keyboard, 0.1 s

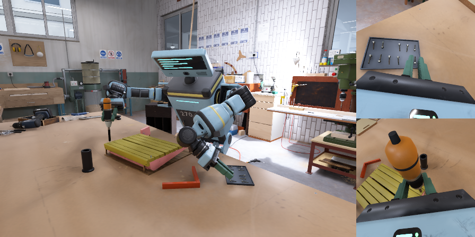R -335 208 943, 0 57 -82, -100 -1 -1, 35. L 187 362 681, 76 60 -25, -31 0 -95, 13. Base. Camera 1153, 0 22 98, 100 0 0

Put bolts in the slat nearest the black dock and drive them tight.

R> x35
